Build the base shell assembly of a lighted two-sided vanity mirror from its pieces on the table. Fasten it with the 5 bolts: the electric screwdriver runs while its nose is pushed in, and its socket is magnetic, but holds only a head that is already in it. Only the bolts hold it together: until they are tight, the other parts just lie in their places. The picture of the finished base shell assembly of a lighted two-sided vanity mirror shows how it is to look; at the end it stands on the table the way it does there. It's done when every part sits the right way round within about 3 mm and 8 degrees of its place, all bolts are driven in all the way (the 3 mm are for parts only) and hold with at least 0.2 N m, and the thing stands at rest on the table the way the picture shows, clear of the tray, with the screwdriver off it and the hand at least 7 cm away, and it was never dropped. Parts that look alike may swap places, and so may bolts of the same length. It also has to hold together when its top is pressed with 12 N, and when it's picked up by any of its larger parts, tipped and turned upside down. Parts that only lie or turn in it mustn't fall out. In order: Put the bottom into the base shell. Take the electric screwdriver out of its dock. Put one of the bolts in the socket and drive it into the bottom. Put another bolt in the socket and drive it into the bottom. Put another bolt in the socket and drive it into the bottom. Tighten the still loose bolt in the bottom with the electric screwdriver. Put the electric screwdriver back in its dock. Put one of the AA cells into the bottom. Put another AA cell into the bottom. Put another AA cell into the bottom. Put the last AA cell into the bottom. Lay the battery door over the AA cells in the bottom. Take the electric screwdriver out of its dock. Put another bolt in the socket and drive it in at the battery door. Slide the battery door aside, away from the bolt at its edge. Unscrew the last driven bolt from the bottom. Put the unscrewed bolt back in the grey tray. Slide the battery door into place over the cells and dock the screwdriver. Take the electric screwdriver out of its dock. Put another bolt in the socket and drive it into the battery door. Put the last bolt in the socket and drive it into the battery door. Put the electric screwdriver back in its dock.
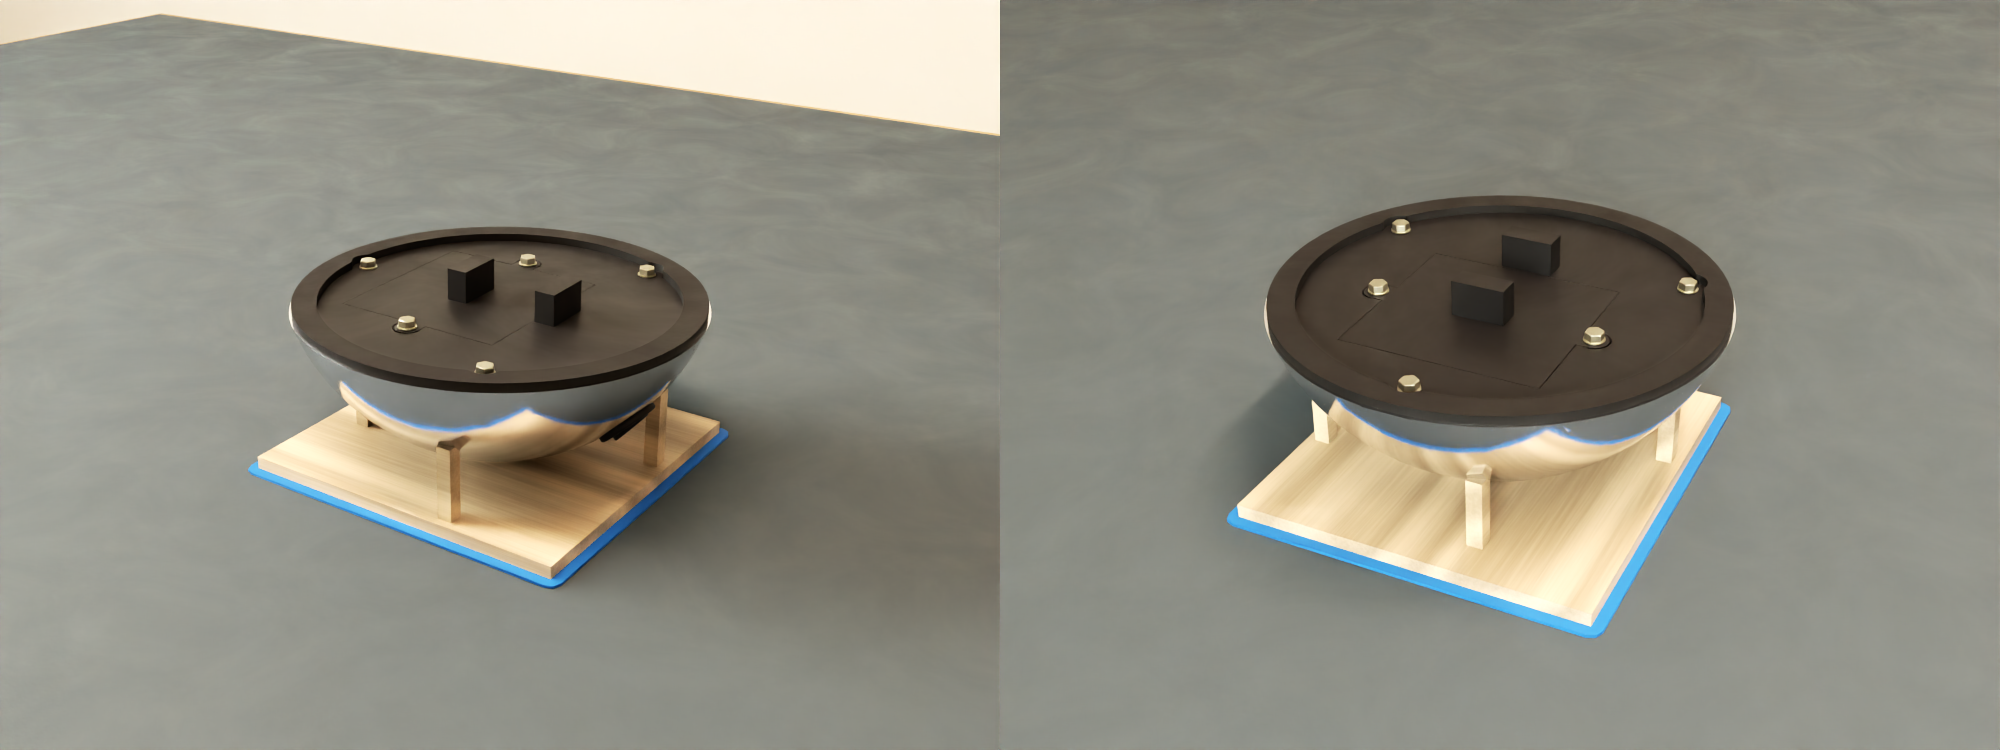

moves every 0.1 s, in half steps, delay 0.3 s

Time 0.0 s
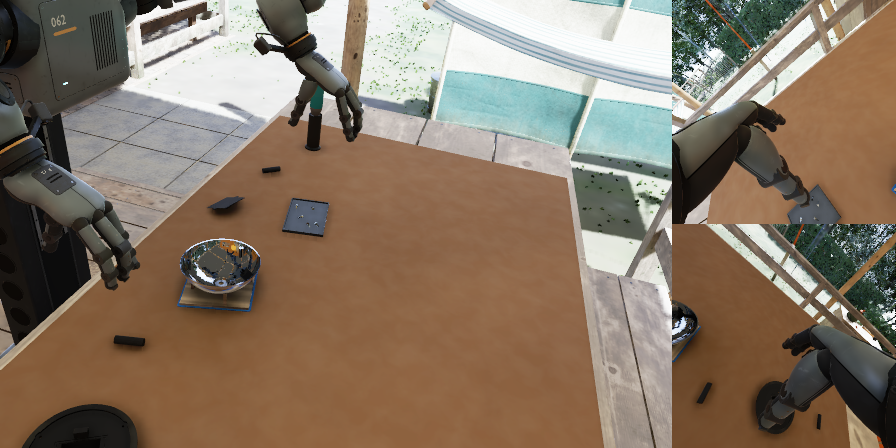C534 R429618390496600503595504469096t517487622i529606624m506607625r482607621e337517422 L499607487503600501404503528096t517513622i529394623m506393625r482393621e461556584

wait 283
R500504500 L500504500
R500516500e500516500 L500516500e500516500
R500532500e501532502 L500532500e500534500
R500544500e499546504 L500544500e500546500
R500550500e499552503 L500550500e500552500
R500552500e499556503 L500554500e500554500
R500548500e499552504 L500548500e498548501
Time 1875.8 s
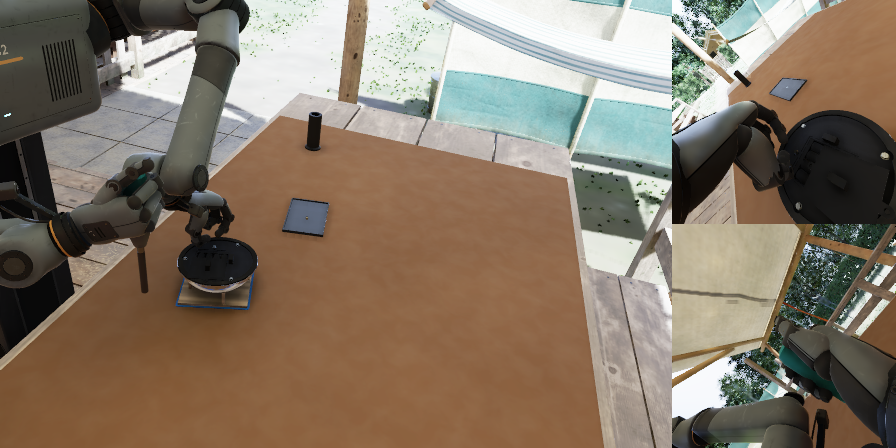C534 R445600420539467586587483453000t569594578i524536585m506525570r488522562e313623391 L453663463507599507453510412002t517467607i525440609m506456575r487460566e449563507

L500506500
hold
L500504500
hold
hold
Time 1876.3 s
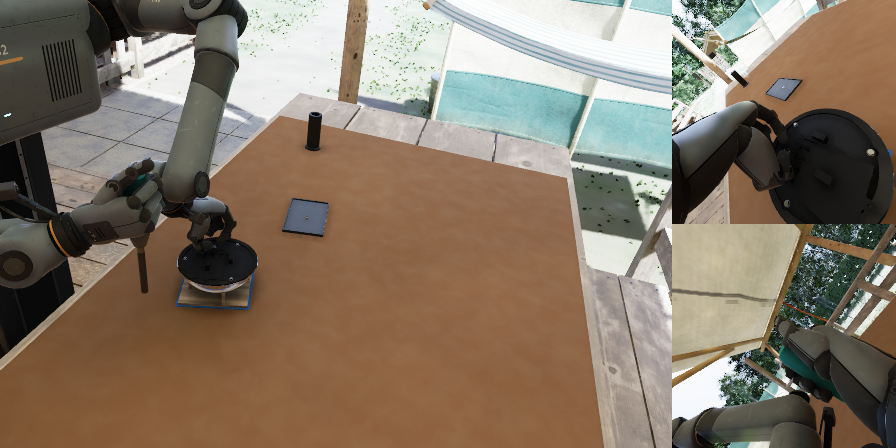C534 R445600420539467586587483453000t569594578i524536585m506525570r488522562e313623391 L454665461508599507453510413002t517467607i525440609m506456575r487460566e449564506

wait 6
L499502503
hold
hold
hold
hold
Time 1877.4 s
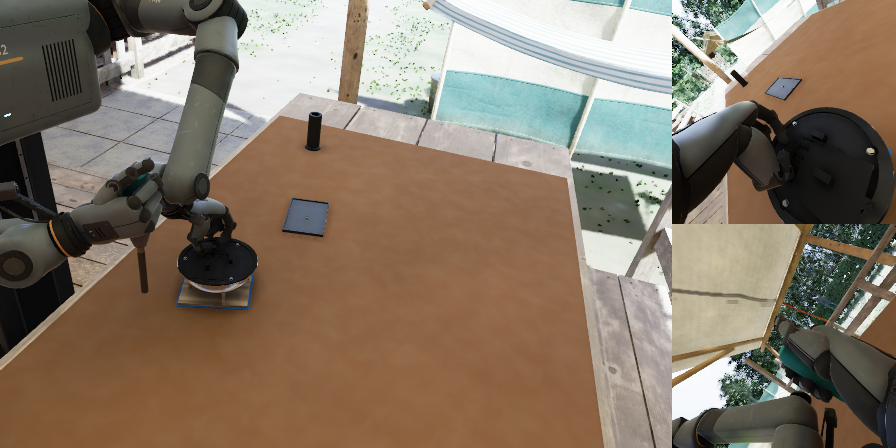C534 R445600420539467586587483453000t569594578i524536585m506525570r488522562e313623391 L454666461508599507453510413002t517467607i525440609m506456575r487460566e449565506

hold
hold
hold
L500498500
L499498498
hold
L500500500
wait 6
Li500501500
Lt500495500i499505500
hold
Li499505500
Lt500497501i499505500
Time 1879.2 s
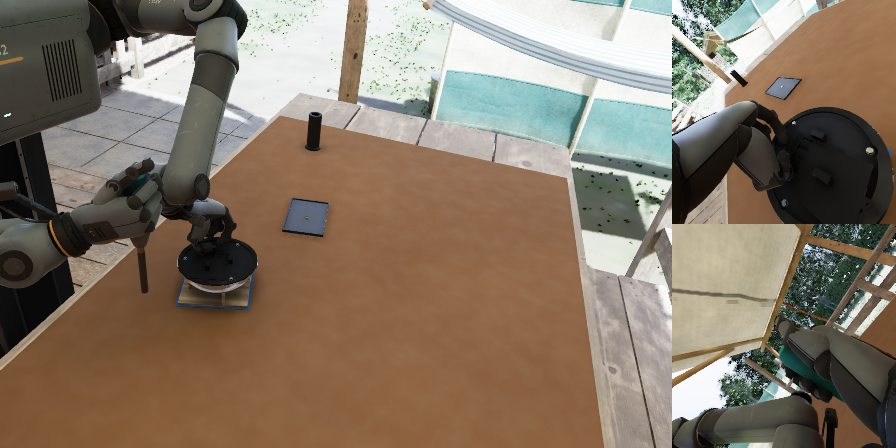C534 R445600420539467586587483453000t569594578i524536585m506525570r488522562e313623391 L454666461508599507453510413002t517467607i525441609m506456575r487460566e449565505

Lt500497501i499505500
Lt501500500i500501499
Lt501498497i500502497m500500498r500500498
Lm500500497r500500497
Lt501496498i500505498
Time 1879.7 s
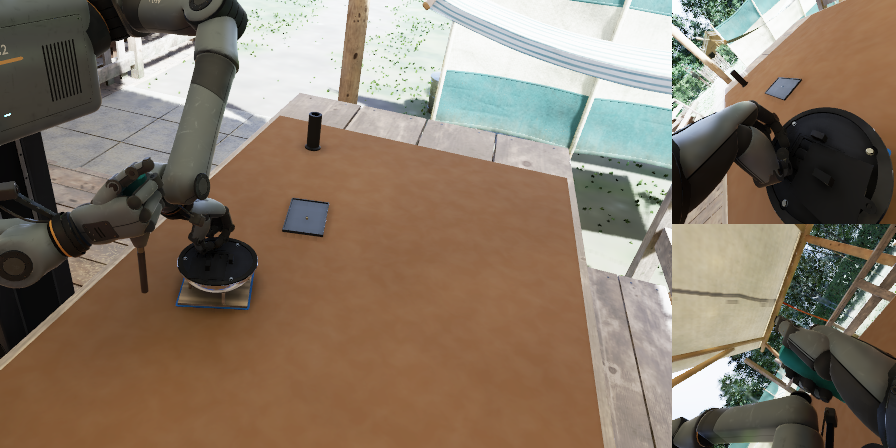C534 R445600420539467586587483453000t569594578i524536585m506525570r488522562e313623391 L454666461508599507453510413000t517462608i524447610m506456575r487460566e449565506

Lm500500497r500500497
Lm500500497r500500497
Lm500500497
Lm500500497r500499498
Lm500500497r500499498
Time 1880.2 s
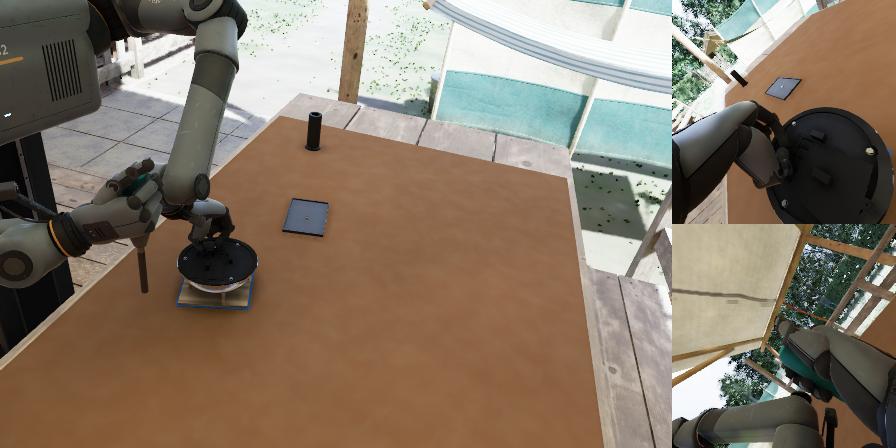C534 R445600420539467586587483453000t569594578i524536585m506525570r488522562e313623391 L454666461508599507453510413000t517462607i524447609m506456571r487460562e449565505

hold
hold
L498500501500498500500
L498500501500486500500
L497500499501472502500
L497500499501464502500
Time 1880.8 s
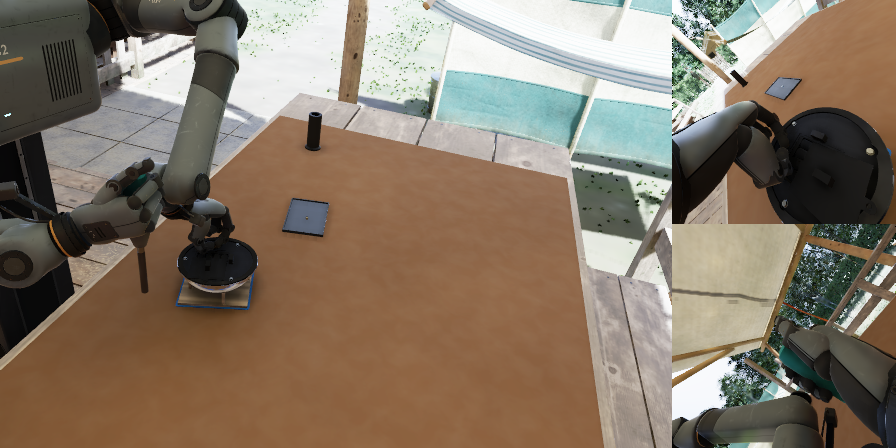C534 R445600420539467586587483453000t569594578i524536585m506525570r488522562e313623391 L454666461508599507453510413000t517462607i524447609m506456567r487459559e449565506

L497500499500464500500
L497500499500464500500
R497498499 L497500499500464500500
L497500499500464500500
L497500499500464500500
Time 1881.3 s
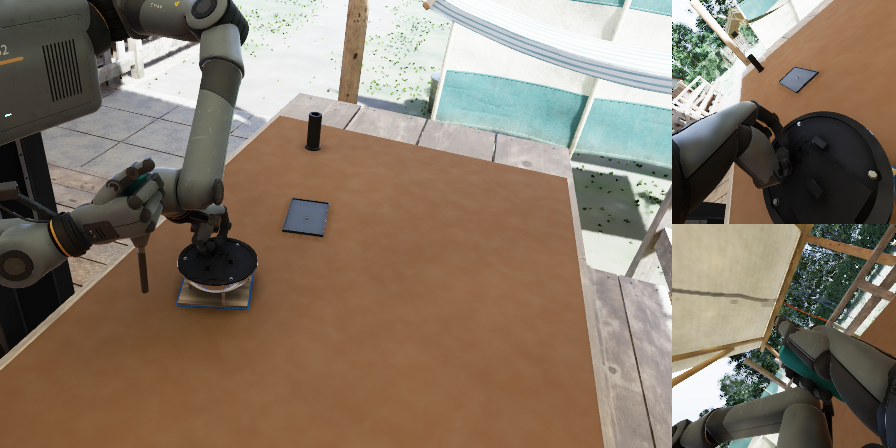C534 R445600420540467586587483453000t569594578i524536585m506525570r488522562e313623391 L455666461505599509478510403000t517462607i524447609m506456567r487459559e450570505

L497500499500464500500
L499500498500464500500
L499500498500464500500
L499500498500462500500
L499500498500464500500
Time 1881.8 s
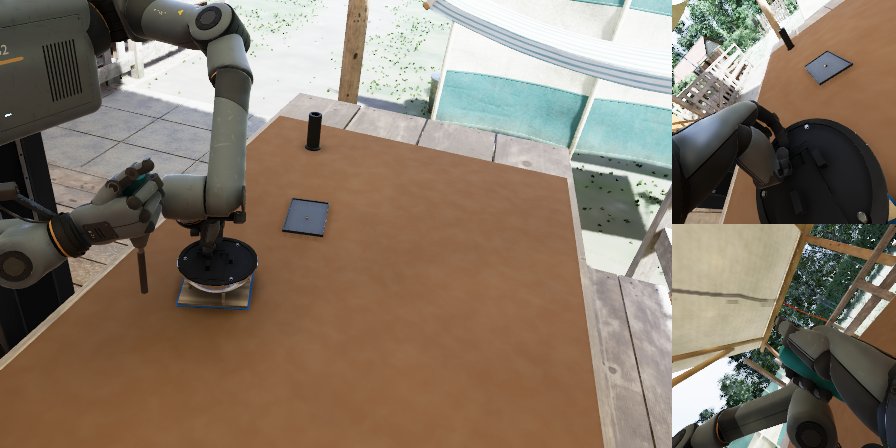C534 R445600420540467586587483453000t569594578i524536585m506525570r488522562e313623391 L455666462502599510509510401000t517462607i524447609m506456567r487459559e451574506

L499500498500464500500
L499500498500464500500
L499500498500464500500
L499500498499464498500
L499500498500464500500
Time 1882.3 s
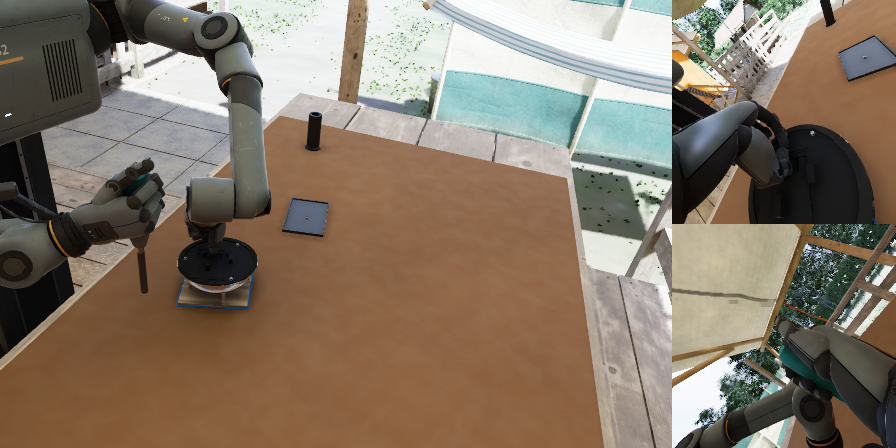C534 R445600420540467586587483453000t569594578i524536585m506525570r488522562e313623391 L456666462499599511543510410000t517462607i524447609m506456567r487459559e452579509

L499500498500464500500
L500500500500464500500e509502518
R499498503e501498502 L500500500498464501500
L500500500500464500500e509506524
L500500500500462500500
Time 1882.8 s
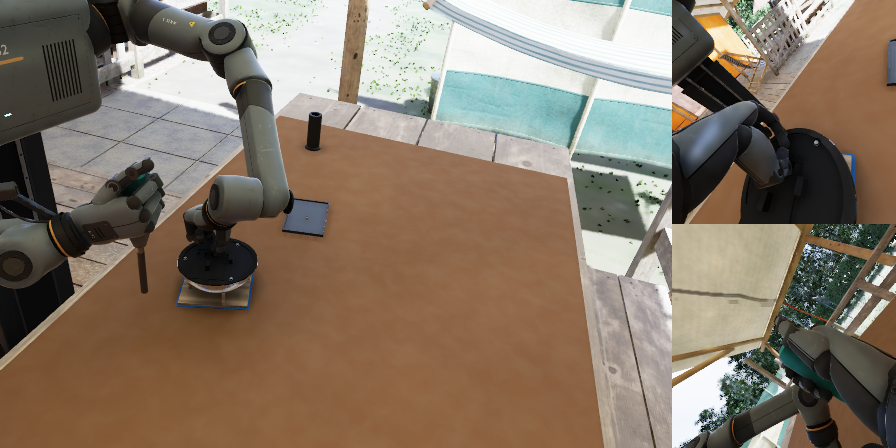C534 R445600420540467586587483453000t569594578i524536585m506525570r488522562e313624390 L456666463495599510573510432000t517462607i524447609m506456567r487459559e454582514

L500500500500462500500
L500500500500464500500
L502500499500464500500
L503500501498464501500
L501500502498464501500
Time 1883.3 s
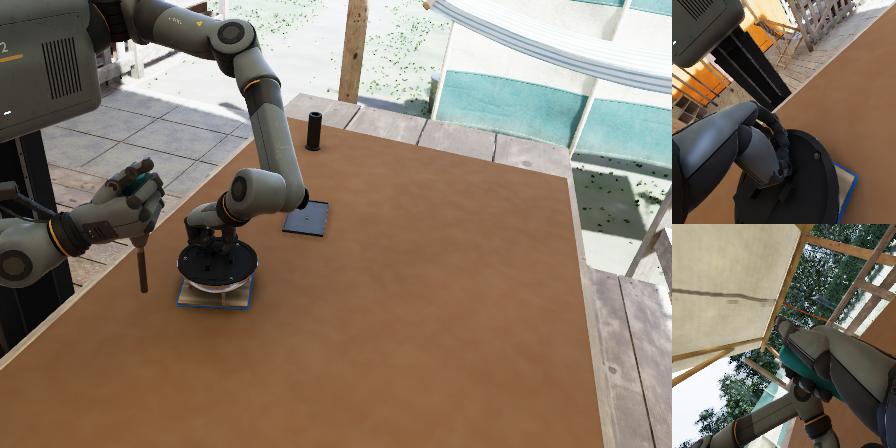C534 R444600420540467586587483453000t569594578i524536585m506525570r488522562e313623391 L455666463493599508591510459000t517462607i524448609m506456567r487459559e456583519

R501498502 L503500501500464500500
L502500499500464500500
L502500499500464500500
L503500501500464500500
L501500502500464500500
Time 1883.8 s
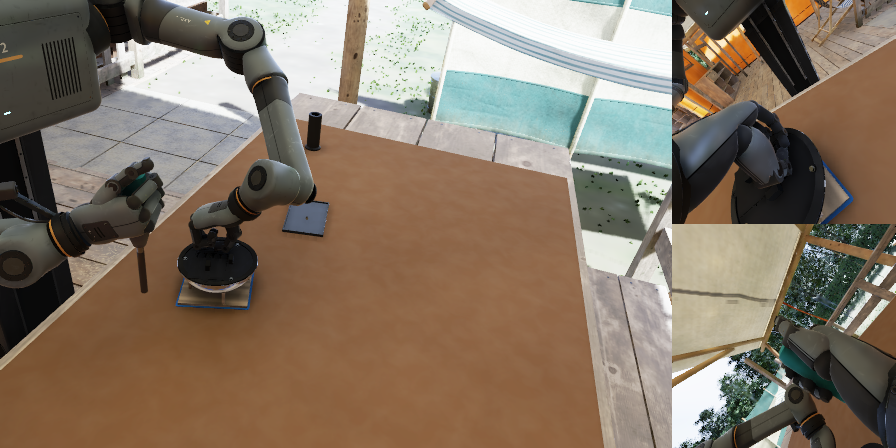C534 R444600420539467586587483453000t569594578i524536585m506525570r488522562e313623391 L455666464491599504599510492000t517462607i524448609m506456567r487459559e459584528

L501502502498464501500
L503502501498462501500
L501502502500464500500
R500498500 L501502502500464500500
L503500501500464500500e500488536
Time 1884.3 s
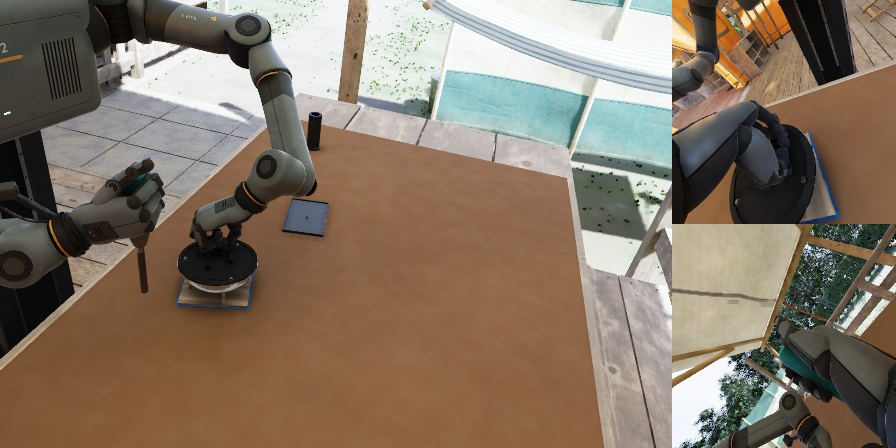C534 R445600420539467586587483453000t569594578i524536585m506525570r488522562e313623391 L455666464490599501596510526000t516462607i524448609m506456567r487459559e460583538

L501500502500464500500
L501500502500464500500
L501502502498464501500
L501502502498462501500
L501500502499464498500
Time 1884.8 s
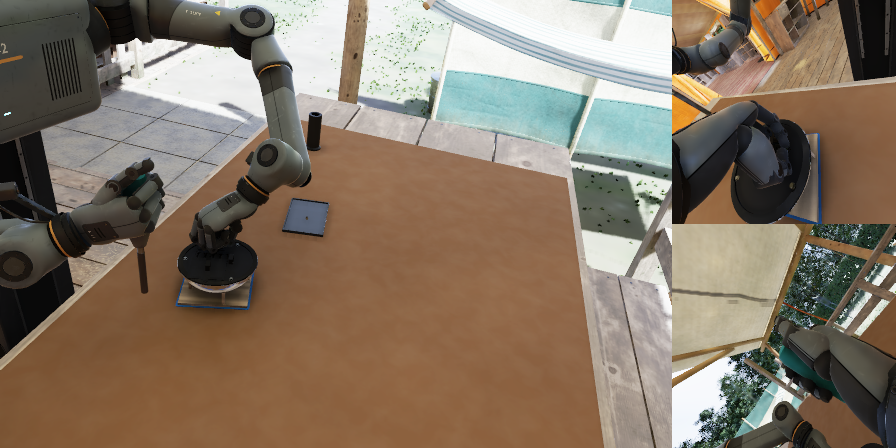C534 R445600420539467586587483453000t569594578i524536585m506525570r488522562e313623391 L454666465490599498582509557000t516462607i524448609m506456567r487459559e460581547

L501500502500464500500
L501500502500464500500
L501500502500464500500
L499500503500464500500
L499500503500464500500
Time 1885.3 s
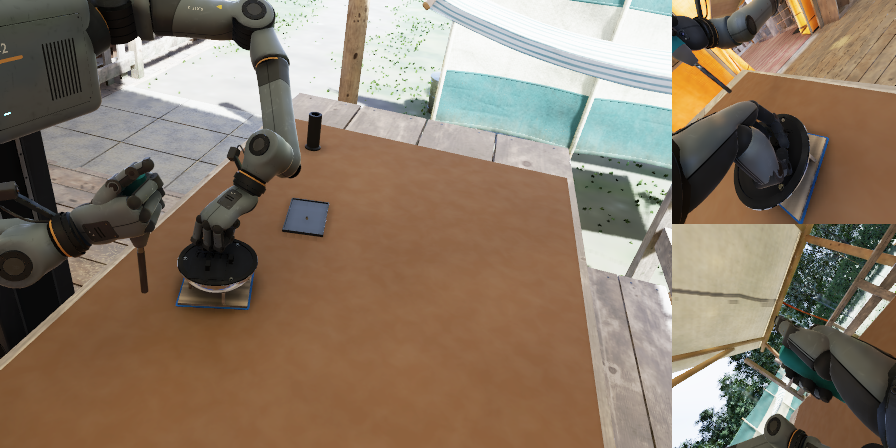C534 R445600420539467586587483454000t569594578i524536585m506525570r488522562e313623391 L454666465492600494557509581000t516462607i524448609m506456567r487459559e459579556

L501500502498464501500
L501500502497464499500
L499500503499464498500
L499502503502464499500
L499502503500464500500
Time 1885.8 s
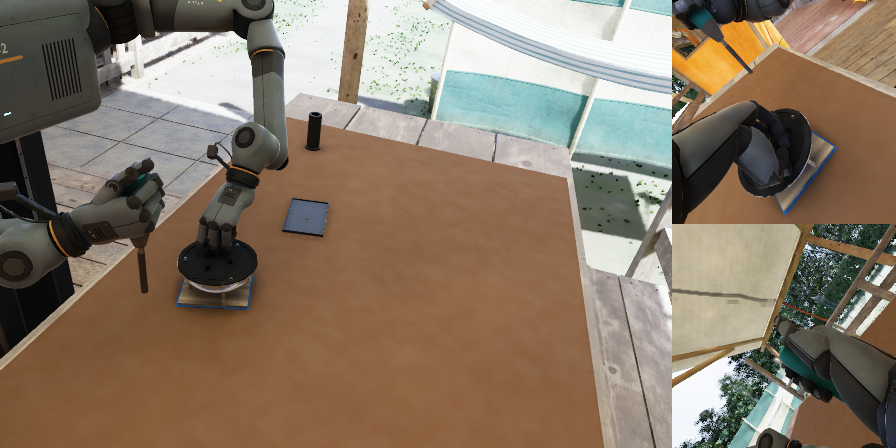C534 R445600420539467586587483453000t569594578i524536585m506525570r488522562e313623391 L453666465494599492526510596000t516462607i524448609m506456567r487459559e458575562

L499502503500466500500
L499502503500476500500
hold
hold
hold
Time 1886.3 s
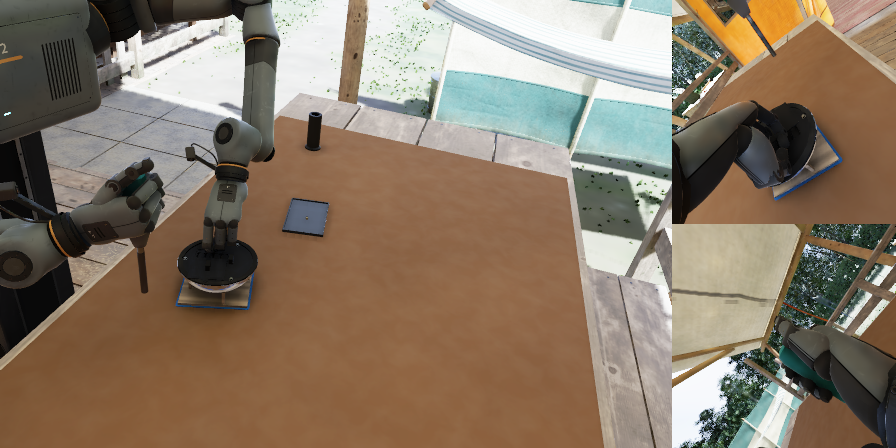C534 R445600420539467586587483453000t569594578i524536585m506525570r488522562e313623391 L452666464497599490492510599000t516462607i524448609m506456567r487459559e458564559

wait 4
Lt502497499i500503498
Lt501499499i500501499
Lt500501500i500499500
Lt500502500i500499500
Lt500502500i500498500
Lt500503500i500497500
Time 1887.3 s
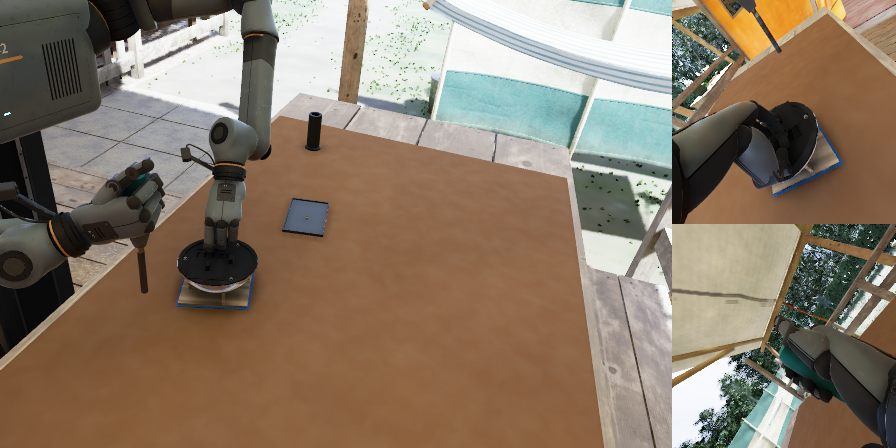C534 R445600420539467586587483453000t569594578i524536585m506525570r488522562e313623391 L452666464498599490488510599000t516462607i524447609m506456567r487459559e457562557

Lt500505500i500494500m500500501r500500501
Lt501503500i501494500m500500504r500501504
Lm500500506r500501505
Li500499500m500500506r500501505
Lm500500504r500500504
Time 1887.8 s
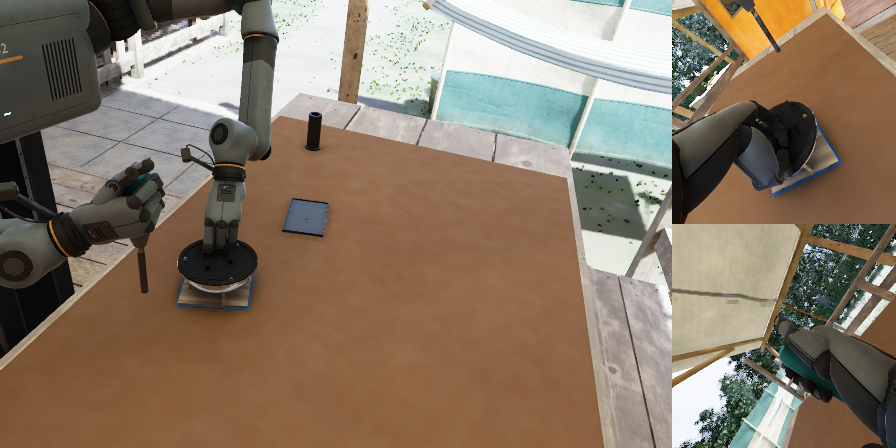C534 R445600420539467586587483453000t569594578i524536585m506525570r488522562e313623391 L452666464498599490488509599000t516466607i525443609m506456567r487459559e457562557

hold
L500498500m500500501
L500496500m500500501
L500492500
L498490501
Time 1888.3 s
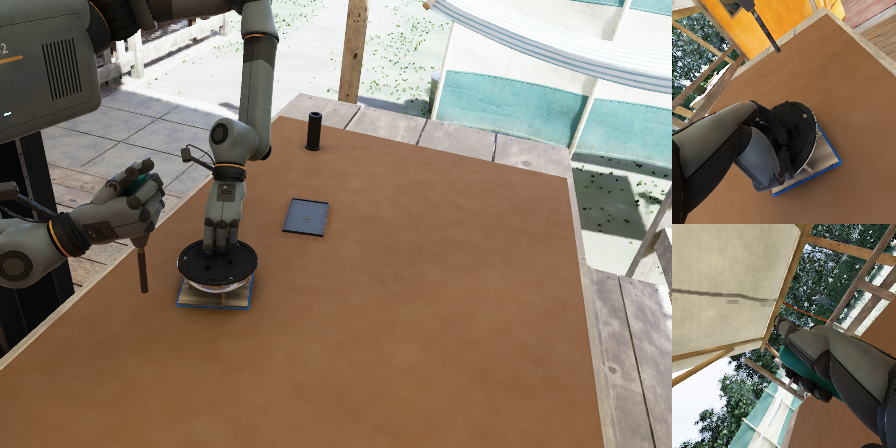C534 R445600420539467586587483453000t569594578i524536585m506525570r488522562e313623391 L452666464498599490488510599003t517468607i525440609m506456574r487460566e457562557

L498488501500502500500
L500492500500514500500
L500496500500528500500
L500498500500534500500
L500498500500536500500
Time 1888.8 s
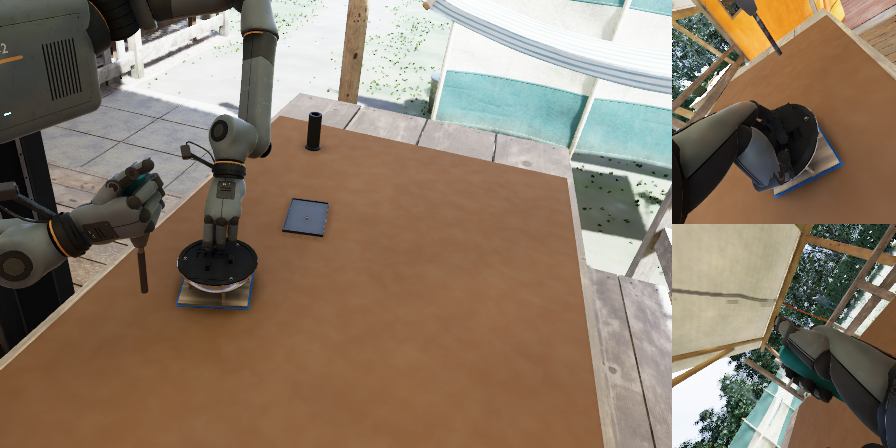C534 R445600420539467586587483453000t569594578i524536585m506525570r488522562e313623391 L452664464498599490490510599003t517468607i525440609m506456575r487460566e457562559

L500498500500536500500
L499500498500538500500
L497500499500538500500
L497500499501536502500
L497500499501536502500
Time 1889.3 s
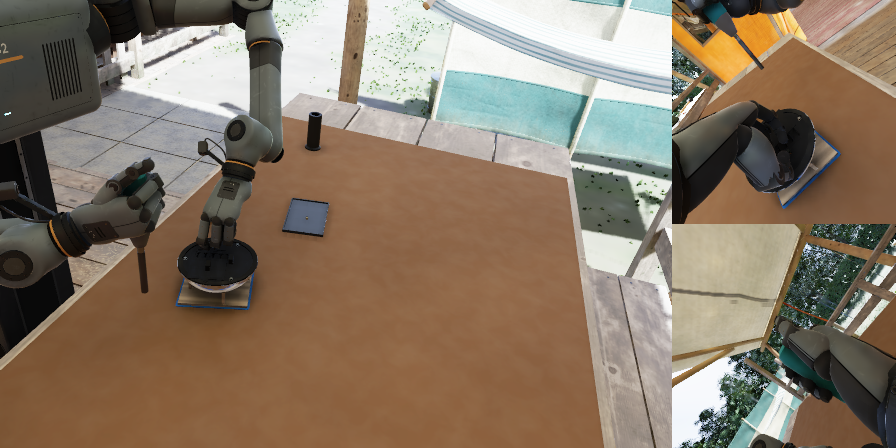C534 R445600420540467586587483453000t569594578i524536585m506525570r488522562e313623391 L453664465495600492519509598003t517468607i525440609m506456575r487460566e458571562

L500500500500536500500
L500500500500536500500
L499498498500536500500
L497498499500536500500
L497500499500536500500
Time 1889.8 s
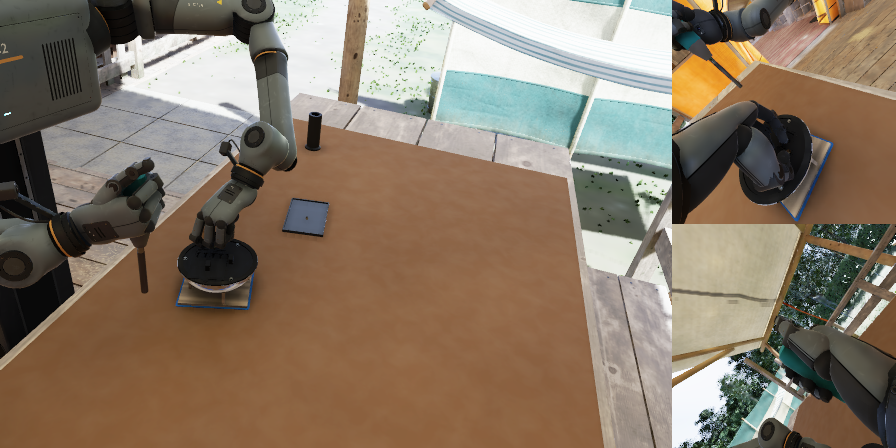C534 R445600420540467586587483453000t569594578i524536585m506525570r488522562e313623391 L453664465492600494552509585003t517468607i525440609m506456575r487460566e459577558

L497500499500536500500
L498500501500536500500
L498500501500536500500
L497500499502536499500
L497498499502536499500
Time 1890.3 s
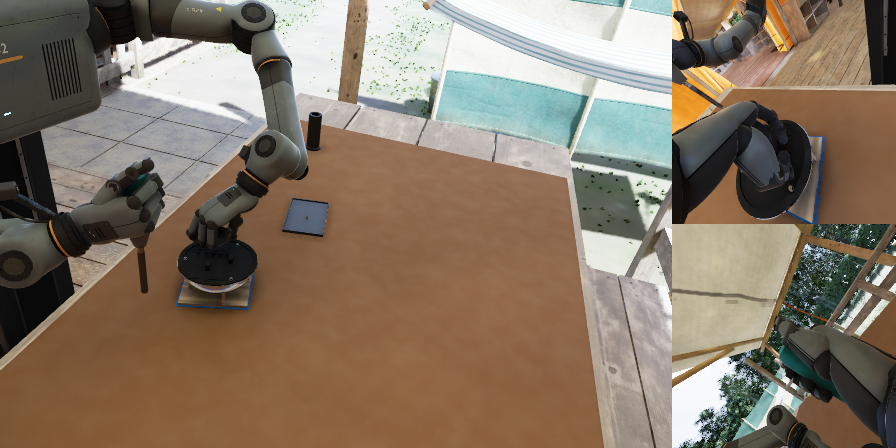C534 R445600420540467586587483453000t569594578i524536585m506525570r488522562e313623391 L454664465490599497580510559003t517468607i525440609m506456575r487460566e460581549

L498500501500536500500
L498500501500536500500
L498500501500536500500
L498498501500536500500
L498498501502536499500
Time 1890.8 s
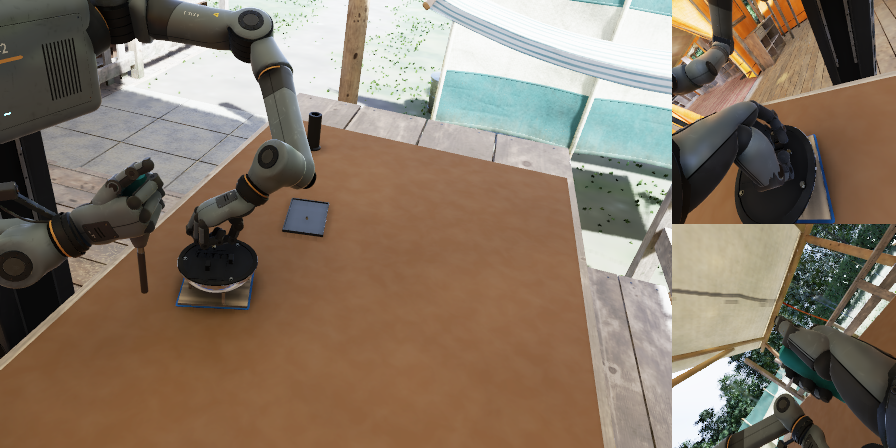C534 R445600420540467586587483453000t569594578i524536585m506525570r488522562e313623391 L455664465490599500594510532003t517468607i525440609m506456575r487460566e460582541

L498500501501536497500
L498500501499538498500
L498500501500536500500
L498500501500536500500
L498500501502536499500
